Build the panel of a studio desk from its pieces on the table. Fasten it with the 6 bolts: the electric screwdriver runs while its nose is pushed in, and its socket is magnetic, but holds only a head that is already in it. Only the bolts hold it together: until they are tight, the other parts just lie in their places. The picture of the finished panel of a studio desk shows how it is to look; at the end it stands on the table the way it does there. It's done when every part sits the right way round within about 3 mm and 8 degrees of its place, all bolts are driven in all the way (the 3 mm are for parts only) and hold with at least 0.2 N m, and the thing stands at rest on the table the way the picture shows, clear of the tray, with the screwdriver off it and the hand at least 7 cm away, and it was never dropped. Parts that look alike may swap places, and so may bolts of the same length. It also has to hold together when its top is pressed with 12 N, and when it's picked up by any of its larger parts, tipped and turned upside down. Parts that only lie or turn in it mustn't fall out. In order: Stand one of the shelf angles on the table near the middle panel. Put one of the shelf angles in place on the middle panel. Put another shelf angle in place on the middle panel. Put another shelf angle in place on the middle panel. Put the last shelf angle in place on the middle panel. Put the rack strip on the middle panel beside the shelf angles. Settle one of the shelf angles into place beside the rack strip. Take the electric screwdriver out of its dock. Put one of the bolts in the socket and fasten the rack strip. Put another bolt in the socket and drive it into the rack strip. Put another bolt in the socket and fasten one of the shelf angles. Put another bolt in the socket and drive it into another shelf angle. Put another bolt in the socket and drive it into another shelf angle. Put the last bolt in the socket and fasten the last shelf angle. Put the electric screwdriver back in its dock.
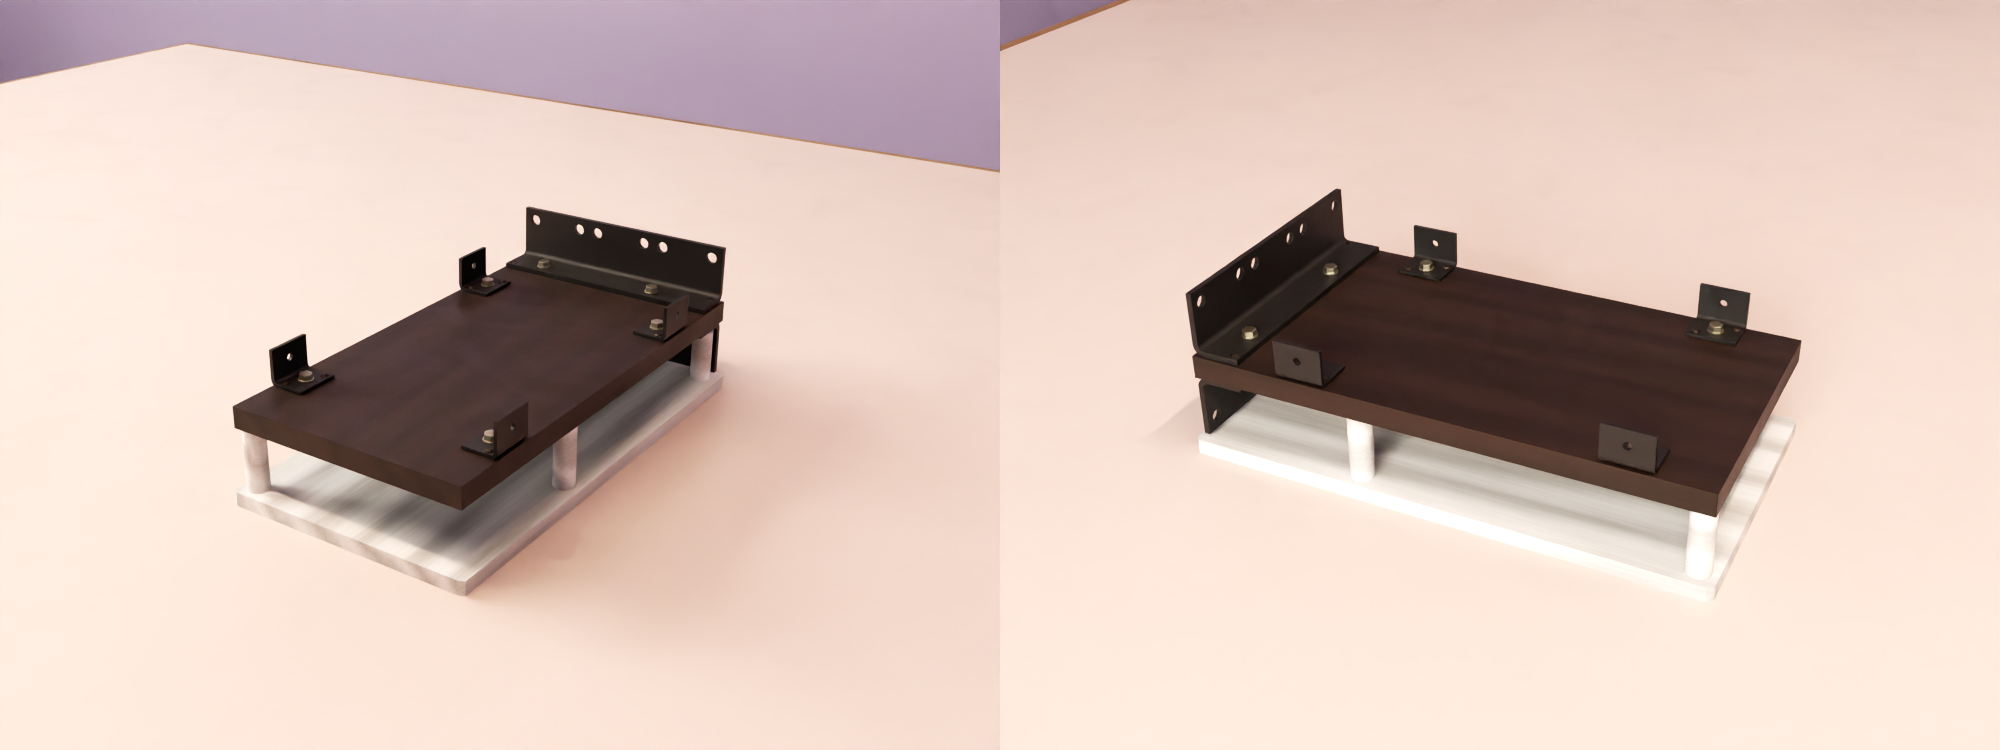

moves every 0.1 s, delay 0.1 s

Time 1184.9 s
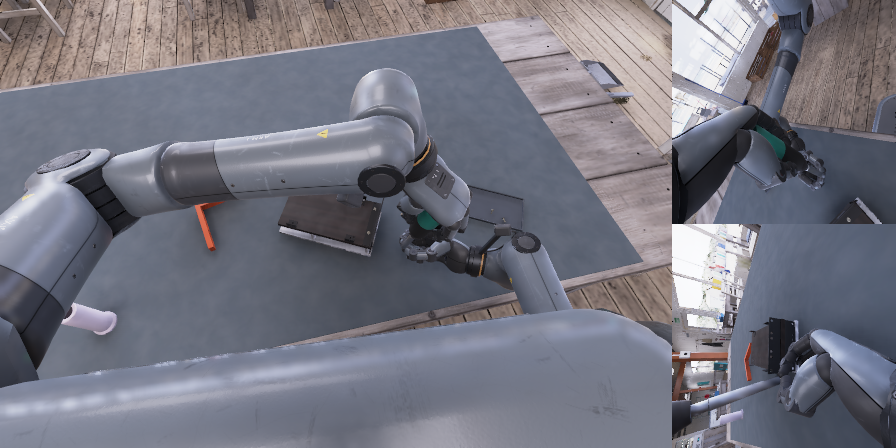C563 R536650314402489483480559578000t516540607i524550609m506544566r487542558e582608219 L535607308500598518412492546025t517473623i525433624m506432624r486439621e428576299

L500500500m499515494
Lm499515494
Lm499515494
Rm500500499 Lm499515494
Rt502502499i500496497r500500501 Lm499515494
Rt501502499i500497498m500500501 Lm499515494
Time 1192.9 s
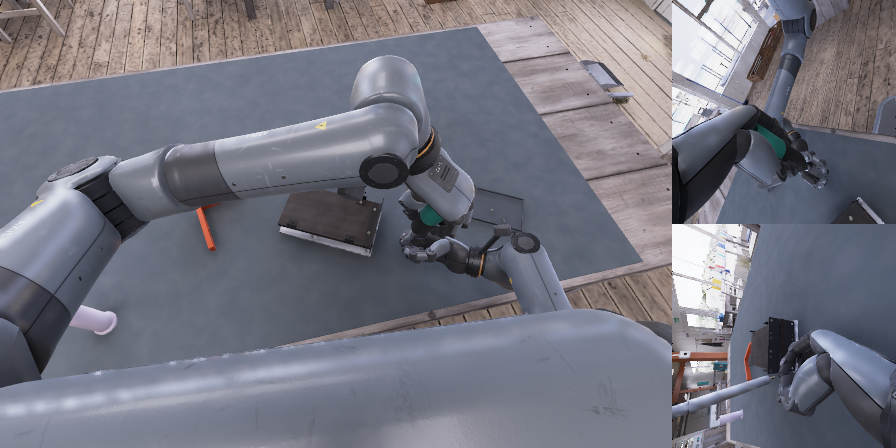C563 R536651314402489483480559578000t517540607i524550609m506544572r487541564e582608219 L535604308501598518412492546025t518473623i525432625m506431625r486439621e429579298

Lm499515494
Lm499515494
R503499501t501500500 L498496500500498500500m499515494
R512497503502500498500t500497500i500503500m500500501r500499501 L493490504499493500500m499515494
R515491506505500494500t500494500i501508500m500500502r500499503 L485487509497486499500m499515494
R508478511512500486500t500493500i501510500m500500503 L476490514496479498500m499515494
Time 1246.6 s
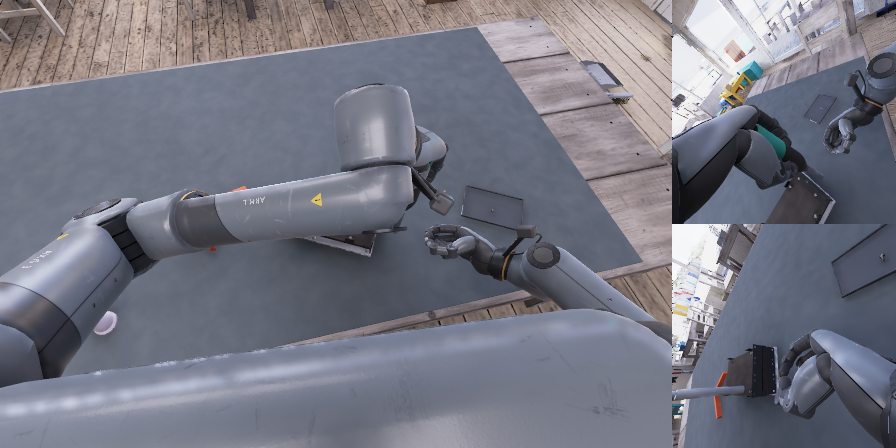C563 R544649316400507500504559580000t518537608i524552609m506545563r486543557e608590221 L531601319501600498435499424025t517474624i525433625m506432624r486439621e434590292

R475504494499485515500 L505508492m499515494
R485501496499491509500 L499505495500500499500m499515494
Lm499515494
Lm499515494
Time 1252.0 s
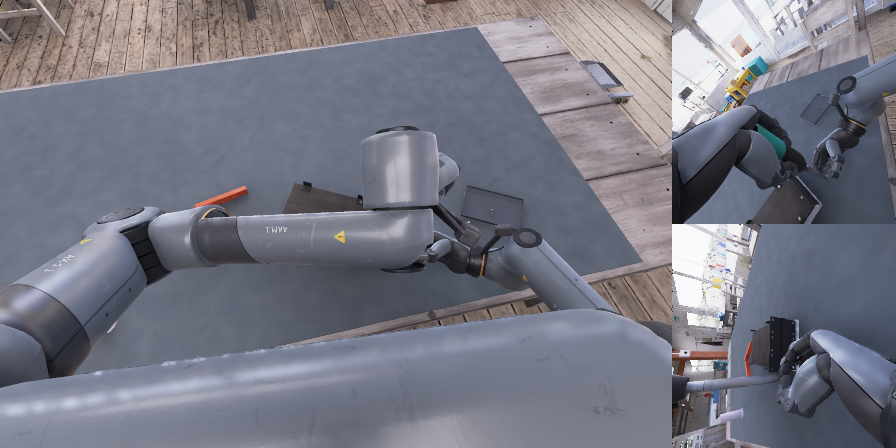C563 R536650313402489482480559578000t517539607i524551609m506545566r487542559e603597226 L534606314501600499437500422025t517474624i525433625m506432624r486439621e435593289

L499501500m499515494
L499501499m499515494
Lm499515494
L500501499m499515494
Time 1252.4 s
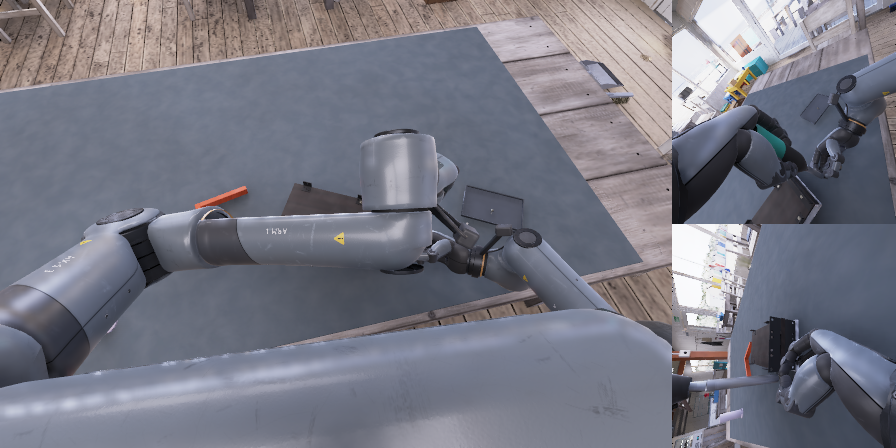C563 R536650313402490482480559578000t517539607i524551609m506545566r487542559e603597226 L534606314501600499437500422025t517474624i525433625m506432624r486439621e434593289

L500502499m499515494
Lm499515494
L499498500m499515494
Ri500495498 Lm499515494
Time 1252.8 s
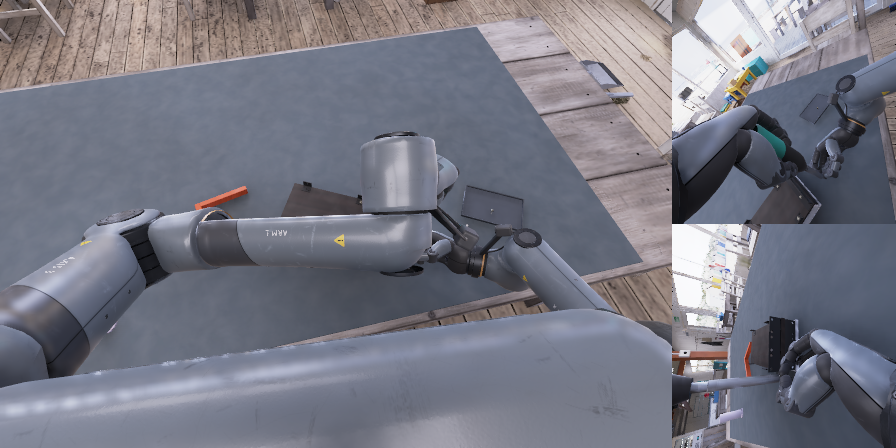C563 R536650313402489482480559578000t517540607i524551609m506545566r487542559e603597226 L534607314501600499437500422025t517474624i525433625m506432624r486439621e434593289

Rm500500499r500500499 Lm499515494
Ri500496498 Lm499515494
Lm499515494
Rm500500501r500500501 Lm499515494
Lm499515494
Lm499515494
Lm499515494
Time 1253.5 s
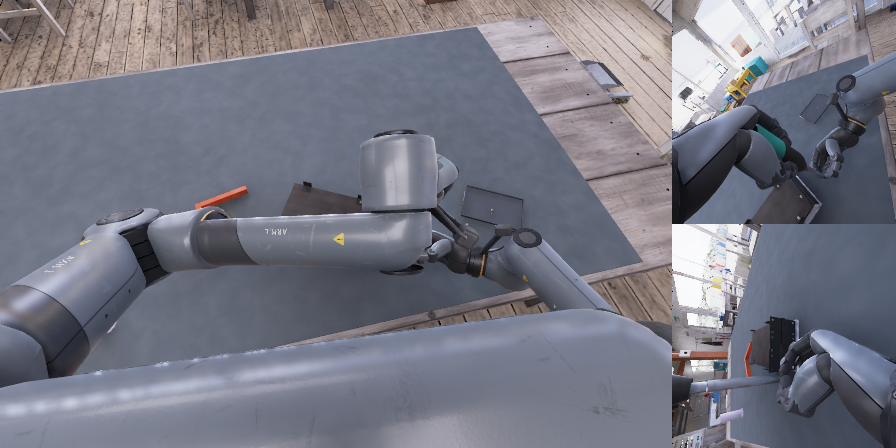C563 R536650313402489482480559578000t517539607i524551609m506545566r487542559e603597226 L534606314501600499437500422025t517474624i525433625m506432624r486439621e434593289

L500499499500504500500m499515494
L500499499500511500500t506462484m499515494
L499499500500517500500m499515495
L499499500500518500500m499515495
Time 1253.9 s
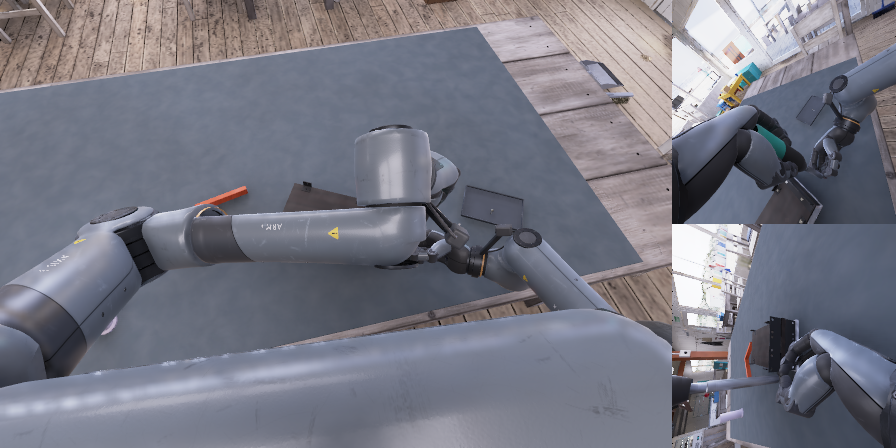C563 R536650313402489482480559578000t517539607i524551609m506545566r487542559e603597226 L534606314501600499427500432025t517474624i525433625m506432624r486439621e431592290

L500499500500518500500m499515494
L500499500500518500500m499515494
L500499500500518500500m499515494
L500499501499518500500m499515494
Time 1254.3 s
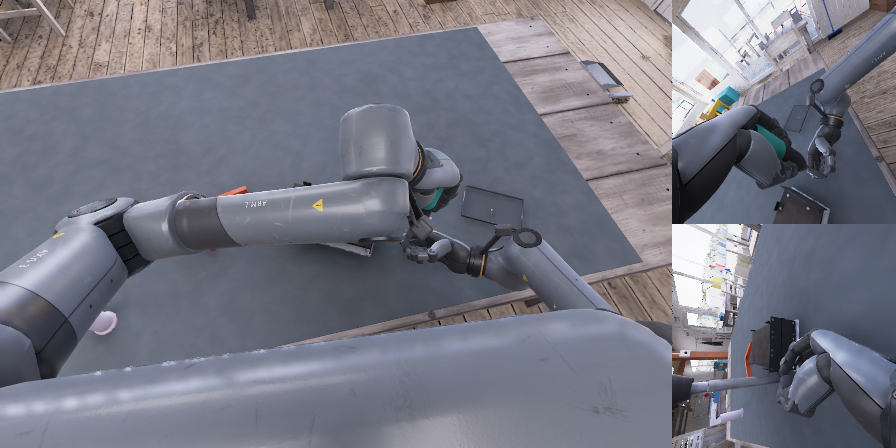C563 R536650313402489482480559578000t517539607i524551609m506545566r487542559e603597226 L534607314500600499411500455025t518474624i525433625m506432624r486439621e428588291

L499499502499518500500m499515494
L498499500500518499500t505462484m499515494
L498500499500518499500m499515494
L499500500500518500500m499515494
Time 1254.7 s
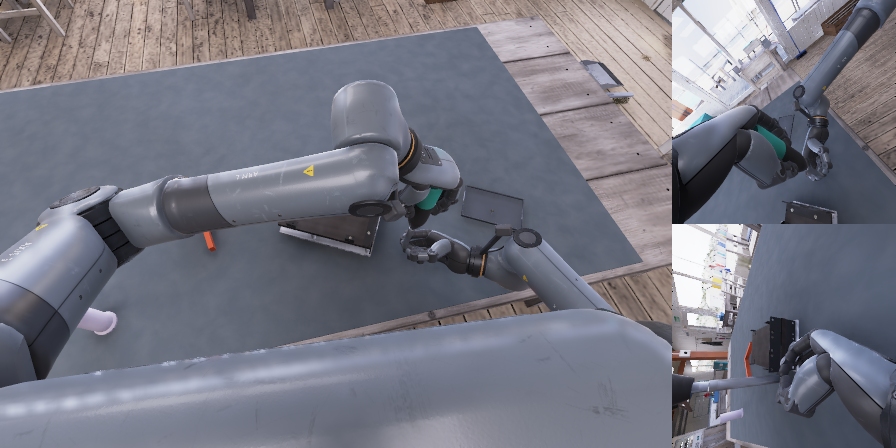C563 R536650313402490482480559578000t517539607i524551609m506545566r487542559e603597226 L534607315501600498402500481025t518474624i525433625m506432624r486439621e425585293

L500500500500518500500m499515494
Ri500496497 L500499500500518500500m499515494
L499499500500518500500m499515494
L499500500500518500500m499515494
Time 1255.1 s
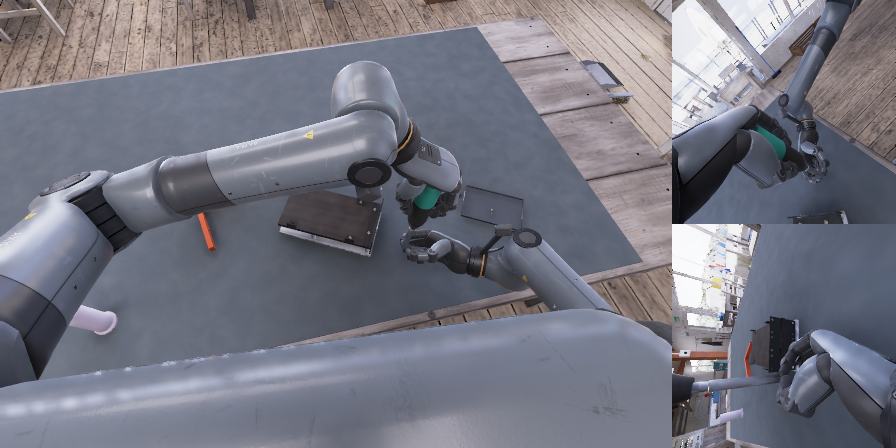C563 R536650313402489482480559578000t517539607i524551609m506545566r487542559e603597226 L534607315500600498400501508025t517474624i525433625m506432624r486439621e426581296

L499499500500519500500m499515494
L501499500500518501500m499515494
L501500500500518501500m499515494
L499500500500518500500m499515494
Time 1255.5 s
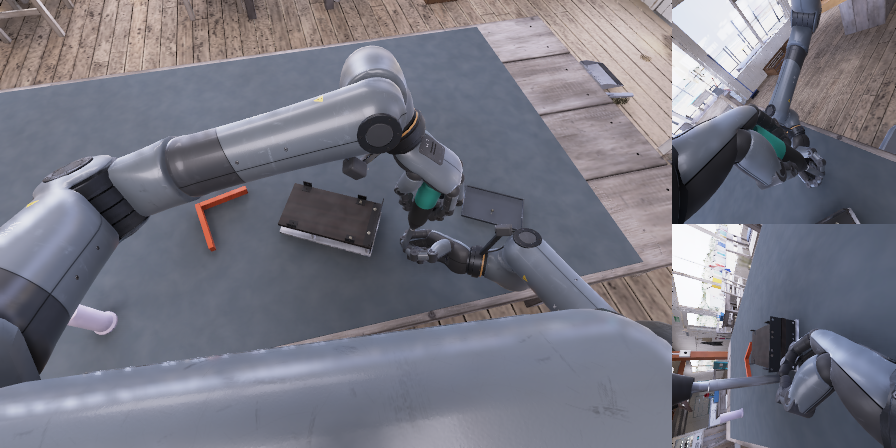C563 R536650313402489482480559578000t517539607i524551609m506545566r487542559e603597226 L535607316500600498407500536025t517474624i525433625m506432624r486439621e430578299

L499499501500514500500m499515494
L500499500m499515494
Lm499515494
L499499500500500500500m499515494
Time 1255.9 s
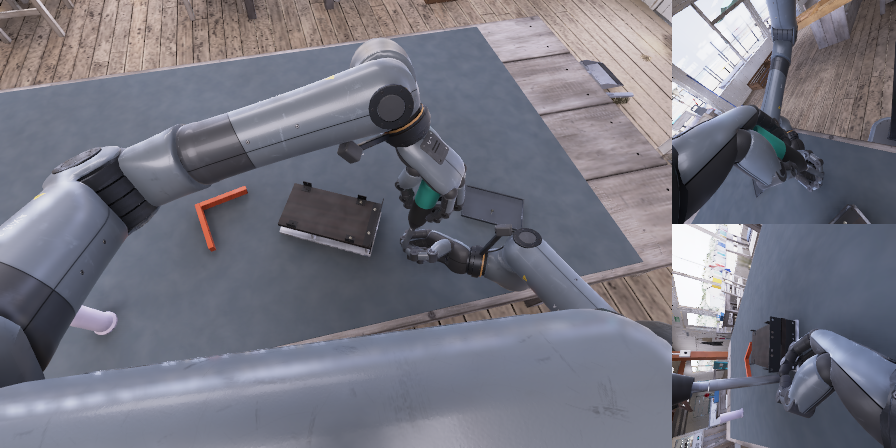C563 R536650313402489482480559578000t518540607i524551609m506545566r487542559e603597226 L535607316500600498412501547025t517474624i525433625m506432624r486439621e432577300

L499499500m499515494
Lm499515494
Lm499515494e503507497
Lm499515494
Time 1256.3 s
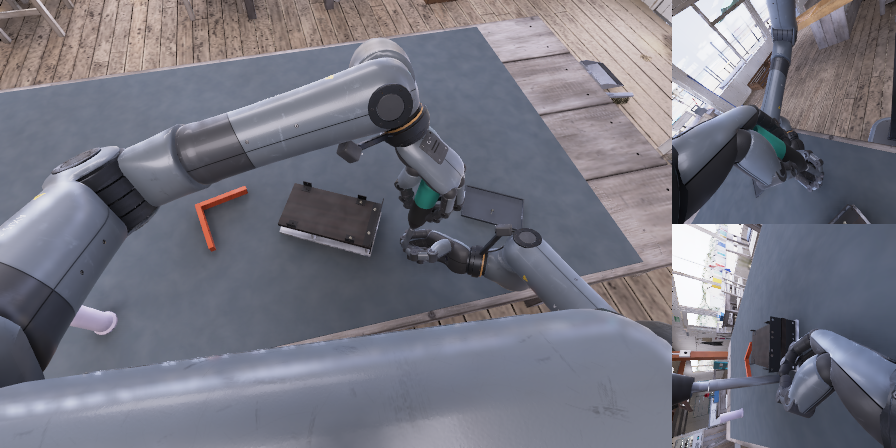C563 R536650313402489482480559578000t518540607i524551609m506545566r487542559e603597226 L535607316500600498412501547025t517474624i525433625m506432624r486439621e432578299

Lm499515494
Lm499515494
Rt501501500i500497498 Lm499515494
Ri500498498 Lm499515494
Rm500499501r500500501 Lm499515494
Rt501500500i500498499m500499502r500499502 Lm499515494
Ri500498499m500499503r500499502 Lm499515494
Rr500499502 Lm499515494
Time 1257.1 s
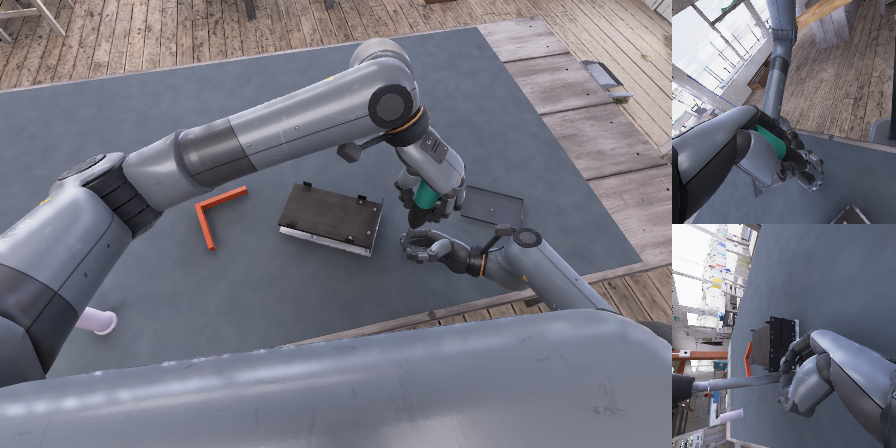C563 R536650313402489482480559578000t518540607i524551609m506544568r487541561e603597226 L535607316500600498412501547025t517474624i525433625m506432624r486439621e433578299

Ri500499499m500500502r500500502 Lm499515494
Rm500500502 L500496500m499515495
L500491500m499514495
Rr500500501 L500489500m499515494
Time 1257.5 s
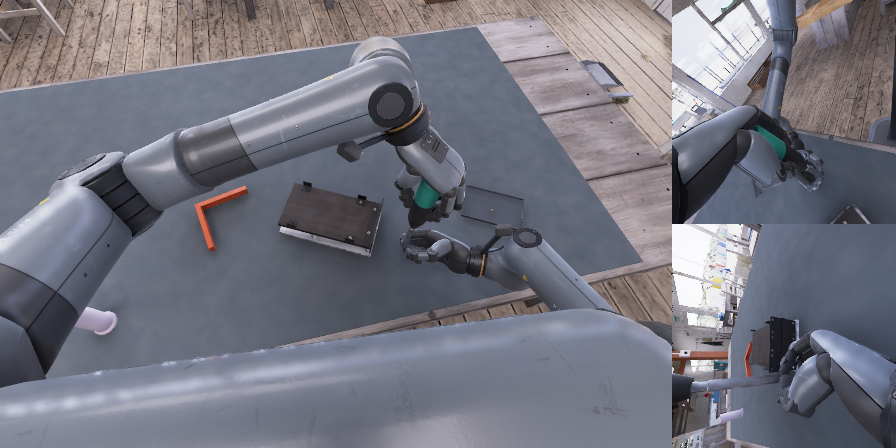C563 R536650313402489482479559578000t518539607i524551609m506543571r487541562e603597226 L535605316500600498412501547025t517474624i525433625m506432625r486439621e433578299

Rt499500500 L500491500m499515494
R500501499m500500501 Lm499515494
L500499499m499515494
L500501499m499515494
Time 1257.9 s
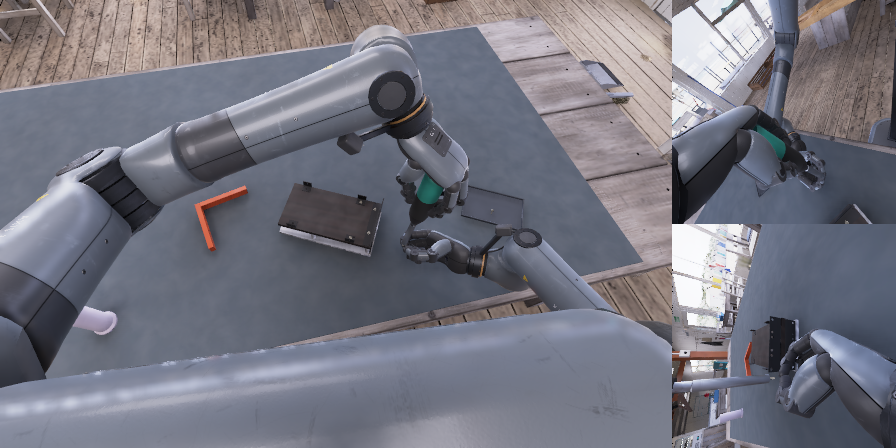C563 R536650313402489482480559578000t518539607i524550608m506543571r487541563e603597226 L535603316500600498412501547025t517474624i525433625m506431625r486439621e433577300

Lm499515494
Rr500500501 Lm499515494
Lm499515494
Lm499515494
Lm499515494
Lm499515494
Lm499515494
Lm499515494
Lm499515494
Lm499515494
Lm499515494
Lm499515494
Lm499515494
Lm499515494
Lm499515494
Lm499515494
Lm499515494
Lm499515494
Lm499515494
Lm499515494
Lm499515494
Lm499515494
Lm499515494
Lm499515494
Lm499515494
Lm499515494
Lm499515494
Lm499515494
Lm499515494
Lm499515494
Lm499515494
Lm499515494
Lm499515494
Lm499515494
Lm499515494
Lm499515494
Lm499515494
Lm499515494
Lm499515494
Lm499515494
Lm499515494
Lm499515494
Lm499515494
Lm499515494
Lm499515494
Lm499515494
Lm499515494
Lm499515494
Lm499515494
Lm499515494
Lm499515494
Lm499515494
Lm499515494
Lm499515494
Lm499515494
Lm499515494
Lm499515494
Lm499515494
Lm499515494
Lm499515494
Lm499515494
Lm499515494
Lm499515494
Lm499515494
Lm499515494
R502499501 L497496500500499500500m499515494
